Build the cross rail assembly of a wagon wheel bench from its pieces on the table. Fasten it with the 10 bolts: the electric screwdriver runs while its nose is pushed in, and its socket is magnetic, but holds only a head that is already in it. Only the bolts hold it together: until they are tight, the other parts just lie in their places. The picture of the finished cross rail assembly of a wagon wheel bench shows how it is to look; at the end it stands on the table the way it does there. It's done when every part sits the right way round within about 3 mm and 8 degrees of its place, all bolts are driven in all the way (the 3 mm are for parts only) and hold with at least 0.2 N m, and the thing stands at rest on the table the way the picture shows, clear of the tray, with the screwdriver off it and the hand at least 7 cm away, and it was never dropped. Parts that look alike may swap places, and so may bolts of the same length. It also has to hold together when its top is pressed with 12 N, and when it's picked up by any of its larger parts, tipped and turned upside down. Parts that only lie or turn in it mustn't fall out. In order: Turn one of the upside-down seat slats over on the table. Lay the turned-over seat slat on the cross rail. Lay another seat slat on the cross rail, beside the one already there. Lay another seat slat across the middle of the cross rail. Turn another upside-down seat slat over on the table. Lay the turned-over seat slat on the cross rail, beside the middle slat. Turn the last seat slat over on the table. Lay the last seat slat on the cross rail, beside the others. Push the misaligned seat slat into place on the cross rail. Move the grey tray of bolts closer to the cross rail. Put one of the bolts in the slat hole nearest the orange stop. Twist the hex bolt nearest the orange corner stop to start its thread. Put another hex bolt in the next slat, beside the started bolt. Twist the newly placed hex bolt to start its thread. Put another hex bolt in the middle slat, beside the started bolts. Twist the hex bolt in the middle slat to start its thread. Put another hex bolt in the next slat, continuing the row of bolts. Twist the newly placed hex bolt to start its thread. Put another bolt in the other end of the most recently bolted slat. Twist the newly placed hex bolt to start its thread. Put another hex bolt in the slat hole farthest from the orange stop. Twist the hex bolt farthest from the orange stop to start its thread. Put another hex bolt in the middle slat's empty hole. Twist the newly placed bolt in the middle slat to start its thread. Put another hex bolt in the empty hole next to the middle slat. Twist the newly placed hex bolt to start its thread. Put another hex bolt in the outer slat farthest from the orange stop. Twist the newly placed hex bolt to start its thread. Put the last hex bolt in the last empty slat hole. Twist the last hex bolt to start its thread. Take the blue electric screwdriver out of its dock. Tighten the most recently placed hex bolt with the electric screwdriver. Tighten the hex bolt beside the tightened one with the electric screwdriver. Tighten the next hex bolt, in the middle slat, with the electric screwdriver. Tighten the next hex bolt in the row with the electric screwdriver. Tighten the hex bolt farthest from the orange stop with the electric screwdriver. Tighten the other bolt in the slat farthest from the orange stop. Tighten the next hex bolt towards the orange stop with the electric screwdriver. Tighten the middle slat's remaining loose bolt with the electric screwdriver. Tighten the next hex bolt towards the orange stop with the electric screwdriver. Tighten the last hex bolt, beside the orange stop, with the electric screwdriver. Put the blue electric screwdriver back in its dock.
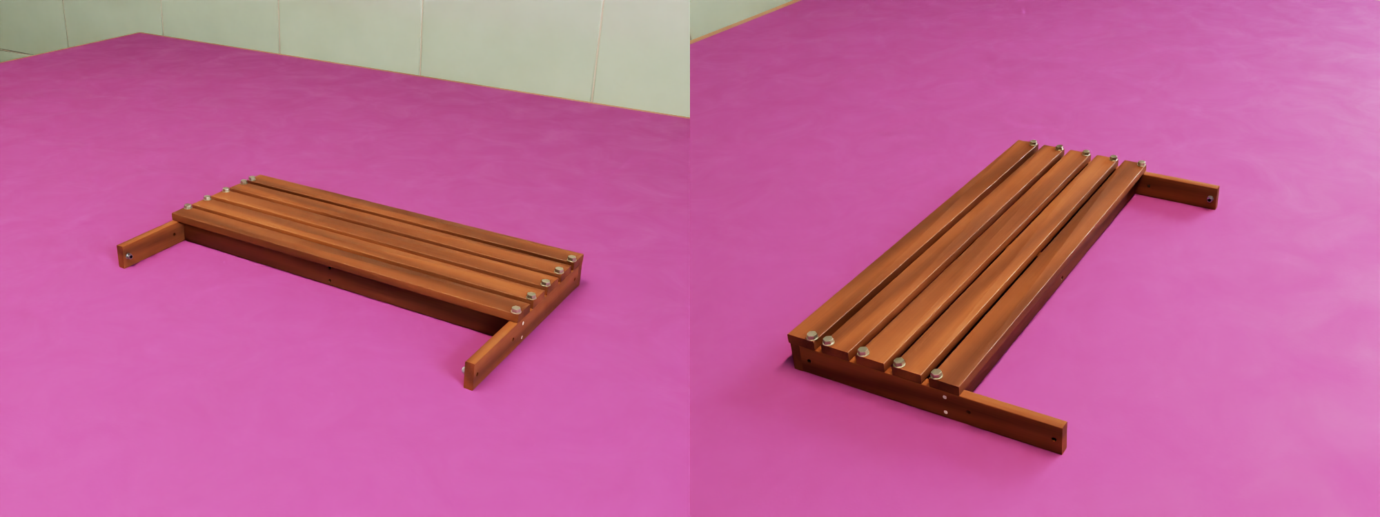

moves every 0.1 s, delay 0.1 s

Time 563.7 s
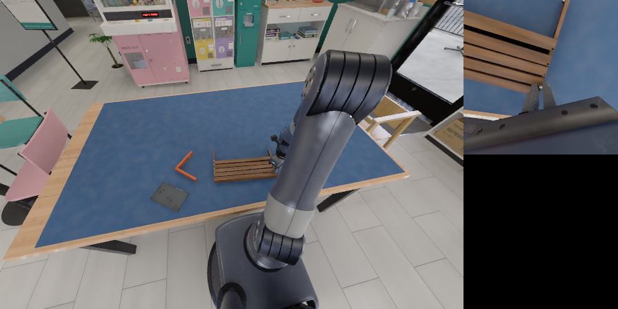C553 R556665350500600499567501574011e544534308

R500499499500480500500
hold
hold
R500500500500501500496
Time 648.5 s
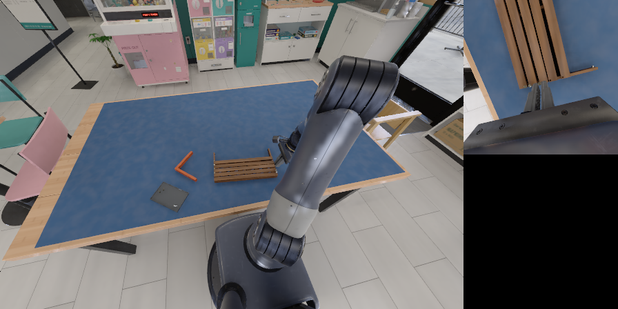C553 R557662356472596496487500599006e553538312

R500503500
R500502500
R500501500
R500501499500500501500
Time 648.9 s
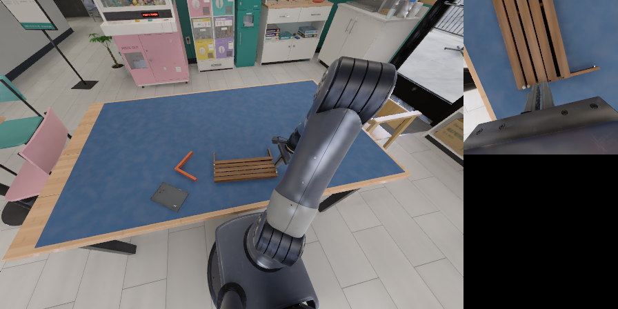C553 R557663356472596496487500599006e553538313

R500501499500500503500
R500501500500500505500
R501500500500501507500
R501500499499500508500
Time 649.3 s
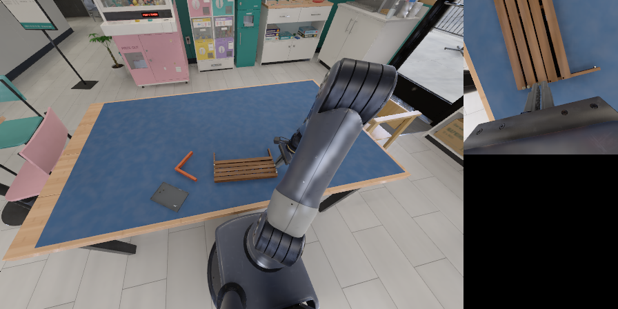C553 R557664356465594496488499599006e556540314

R501500500499500508500
R500501500500500508500
R500501500500500507500
R500501499499500505500
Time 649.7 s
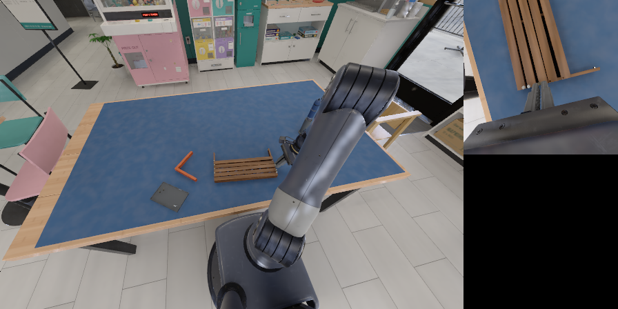C553 R557664356454589495488499599006e560543317

hold
R500501499
R500502499
R500502498
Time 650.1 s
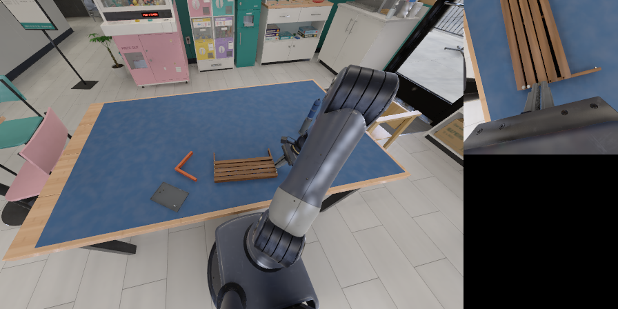C553 R557665356452588495488499599006e561544317

R500501499
R500501500
R500502500
hold
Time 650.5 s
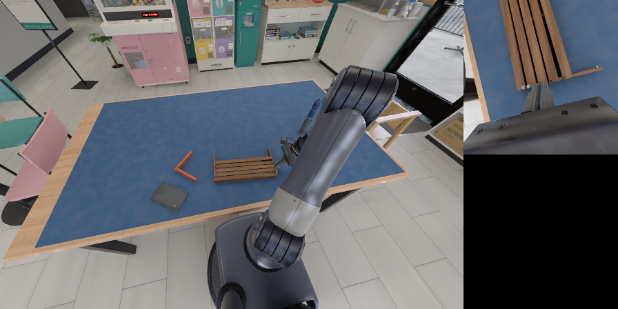C553 R557666356452588495488499599006e561544318

R500502499
hold
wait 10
R500502499500500499505
R500501500
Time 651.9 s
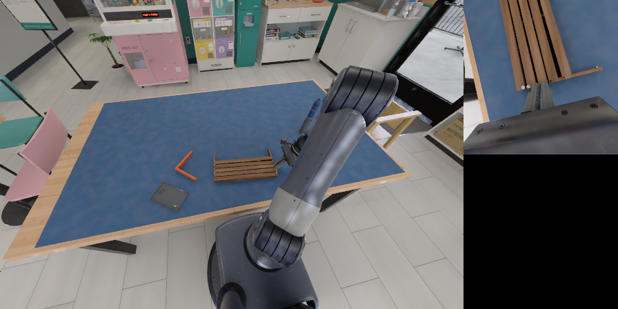C553 R557666356452588495488499599008e562544318

hold
R500499500500500500500
R500497499500500499500
R500494499500500497500
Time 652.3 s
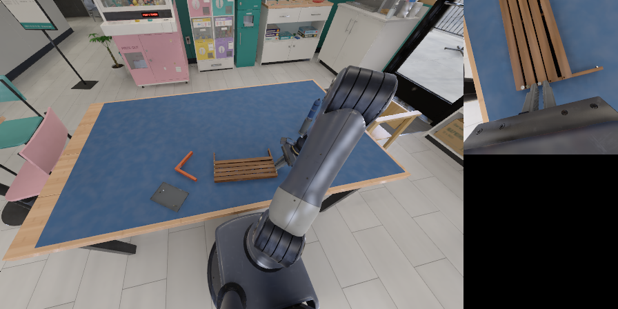C553 R557666356453588495488499599011e561544318

R499493499501500492500
R498496499501500486500
R497497499502500483500
R497496499502500481500
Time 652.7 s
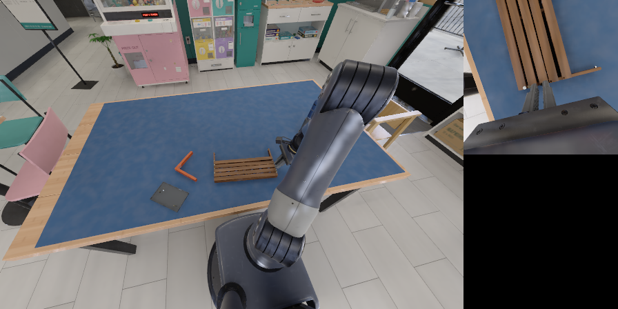C553 R556664356470595497488500599011e554539313

R498495499502500481500
R498496500502500481500
R499497500502495484500
R500498499501488491500
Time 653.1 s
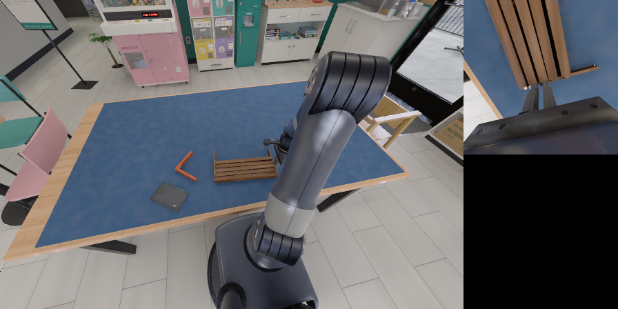C553 R556662356497600499485500599011e544534309

R501500499501478497500
R501502500500467499500
R500502500500461499500
R500501500500459500500
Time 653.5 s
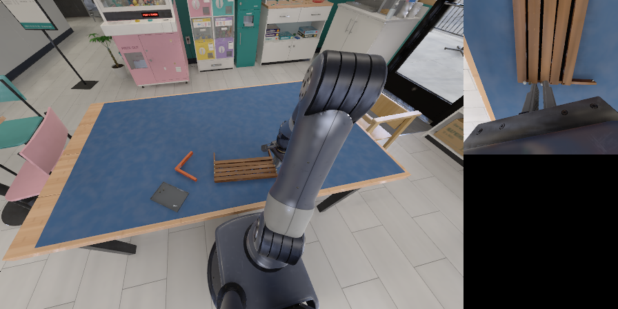C553 R556663356500600500443500582011e544534309

R500501499500463500500
R500501499500471500500
R500500499500481500500
R500500500500492500500
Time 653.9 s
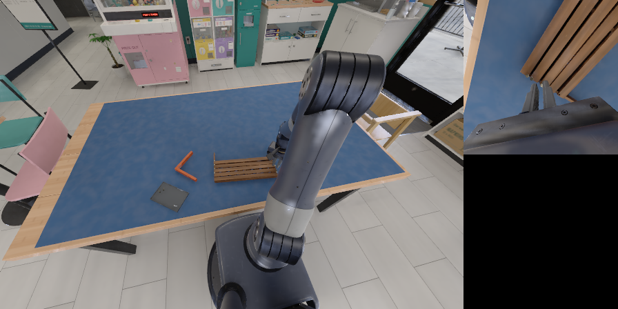C553 R556663355500600499413500550011e544535309

hold
hold
hold
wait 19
R500500499499500500500
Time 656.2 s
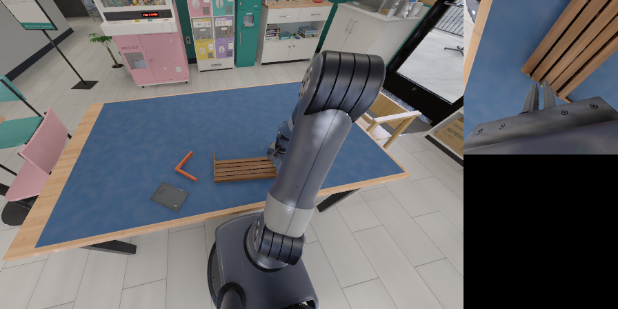C553 R556663355500600499412500548011e544535309

R500501500496500501500
R500502501493500503500
R500503501493500503500
R500504500494500502500
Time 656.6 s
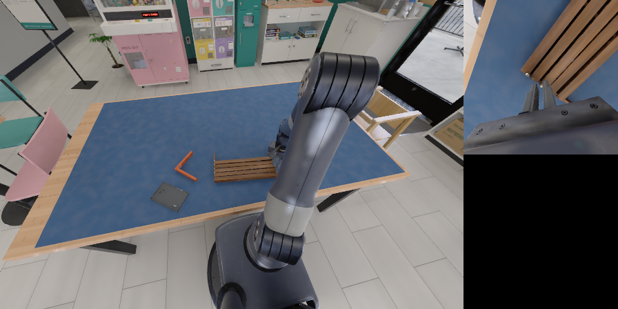C553 R556664356497600491412502548011e545537313

R500502500496500501500
hold
hold
R500500499500500500496
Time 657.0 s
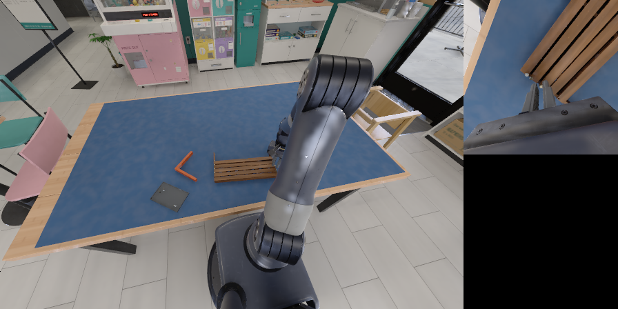C553 R556665356496599488412503548011e545538315

hold
R500500499500500500497
hold
R500500499501500500500
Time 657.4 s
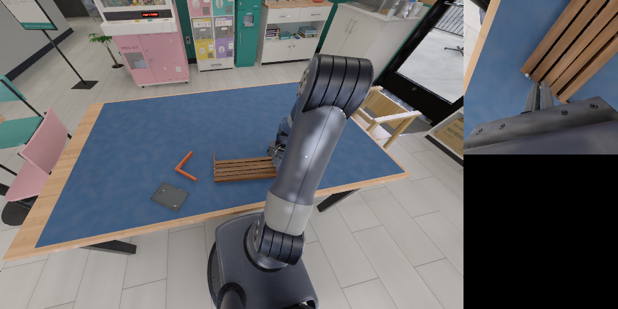C553 R556665356496599488412503548006e545538315

R500500499503500499497
R500501499505500498500
R500501499507500498500
R500502499507502498500
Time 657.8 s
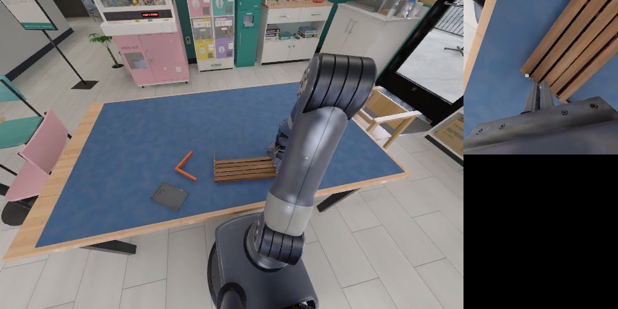C553 R556665356498600495412501548006e545536312

R500502499505512498500
R500502500502524499500
R500502500500538500500
R500502500499549501500
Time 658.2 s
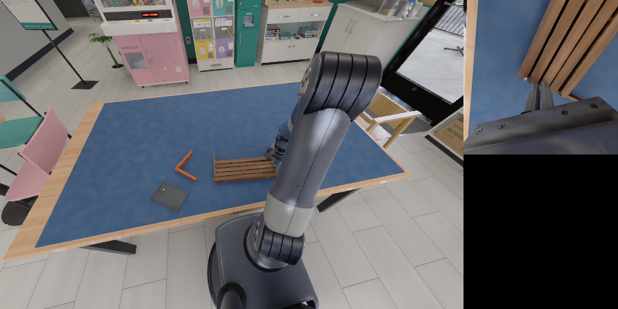C553 R556665356500600500434500576006e544535311

R500502499500553501500
R500502499500555500500
R500502499500555500500
R501502499499555501500
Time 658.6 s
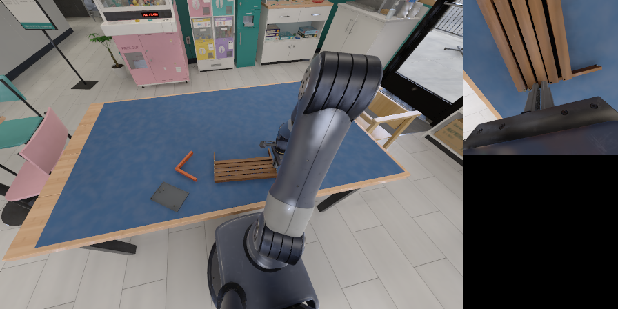C553 R556665356500600500509500600006e544535311

R501502499499555501500
R501502499499555500500
R501502499500555500500
R500502499500554500500
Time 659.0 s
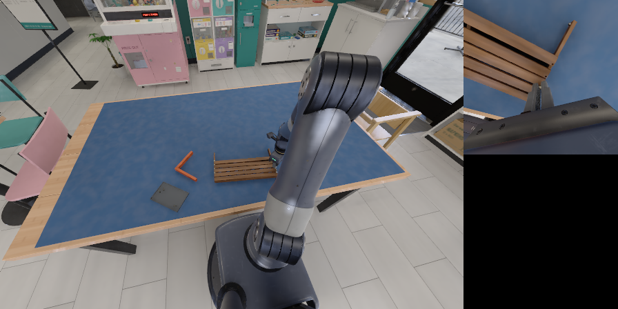C553 R556665356500600500580500561006e544535311

R500502499499554500500
R501502499499555501500
R501502499500554501500
R500502499500554500500
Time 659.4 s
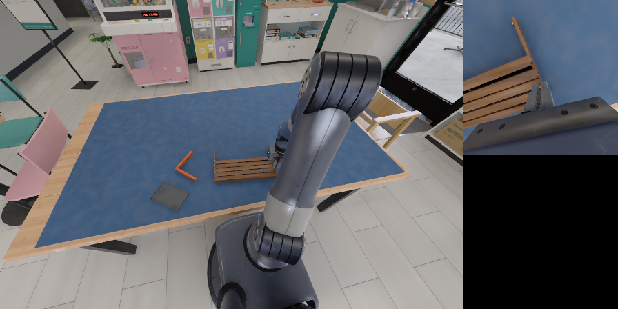C553 R556665356500600500599500484006e544535311

R500502499499555500500
R500502499499555501500
R500502499500555501500
R500502499500554500500
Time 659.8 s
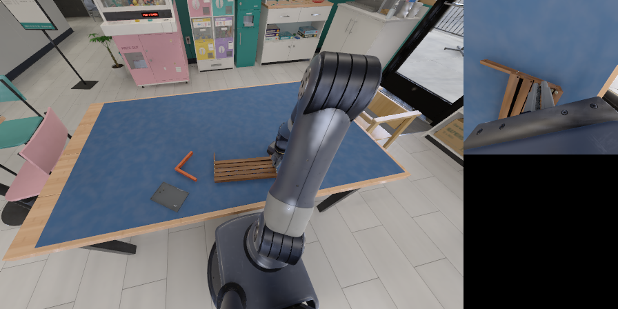C553 R556665356500600500555500417006e544535311

R500502499500555500500
R500502499500555501500
R500502499500554501500
R500502499499555501500
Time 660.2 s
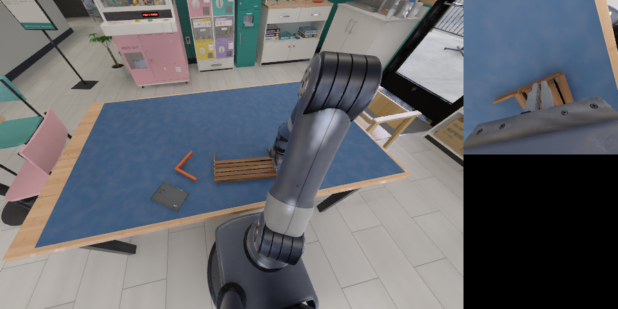C553 R556665356500600500476500403006e544535311

R500502499499554501500
R500502499500554500500
R500502499500554500500
R500502499500553501500
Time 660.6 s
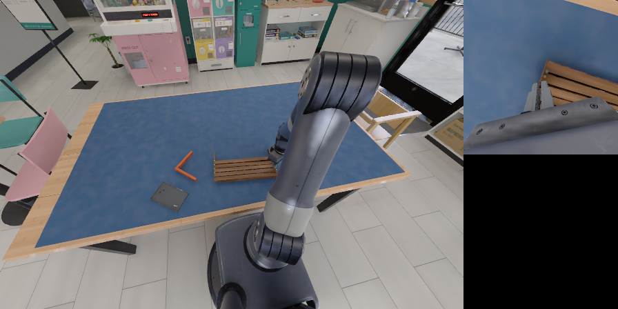C553 R556665356500600500413500450006e544535311

R500502499500546501500
R500501499499535500500
R500501499499519500500
R500500499500507500500
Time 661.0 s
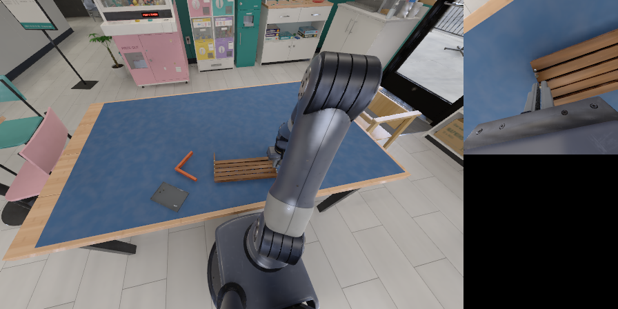C553 R556665356500600499400500500006e544535311

hold
hold
hold
hold
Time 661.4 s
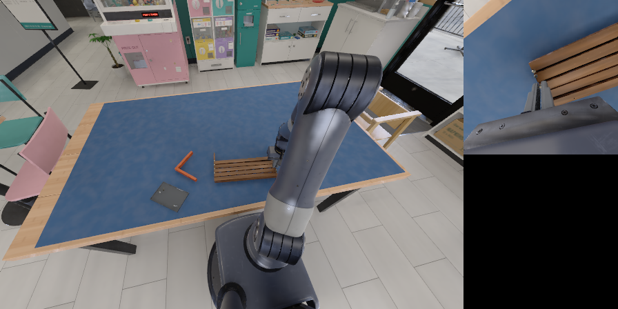C553 R556665355500600500400500501006e544535311

hold
hold
R500500500
hold
hold
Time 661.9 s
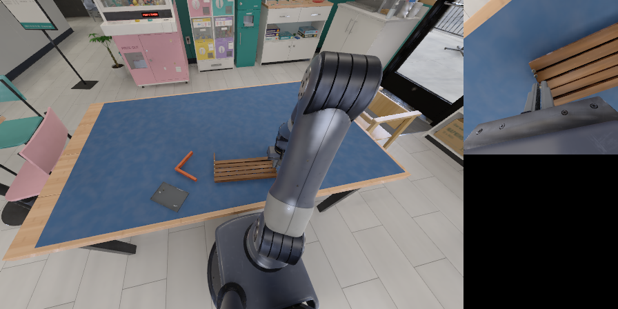C553 R556665355500600500400500501006e544535311

R500500500500500500505
hold
hold
hold
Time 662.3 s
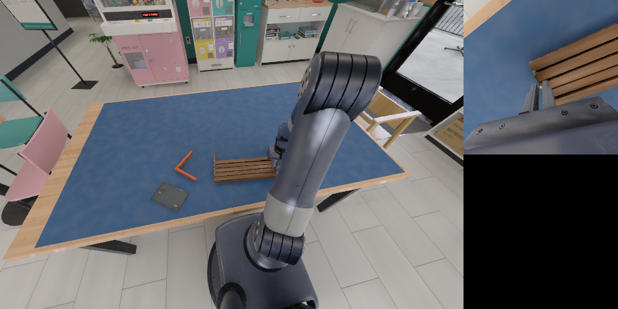C553 R556665356500600500400500501011e544535311

R500500499500498500500
R500500499500488500500
R500499500500475500500
R500499500500461500500
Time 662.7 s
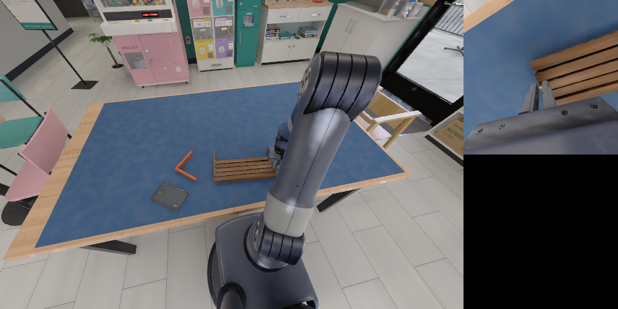C553 R555665355500600500402500482011e544535311

R500499499500451500500
R500500499500447500500
R501500500500446500500
R501500500500447499500
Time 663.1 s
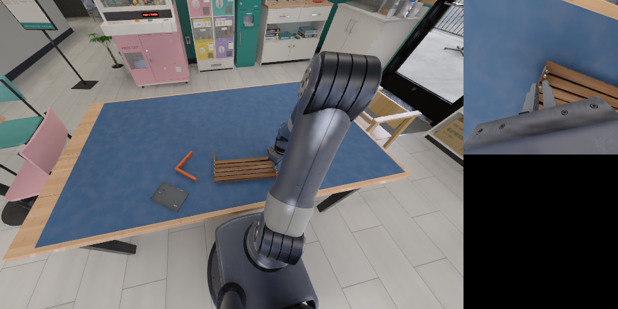C553 R556665355500600499442499418011e544535311

R500500499500446499500
R500499499500445500500
R500499500500446500500
R500500500500446500500
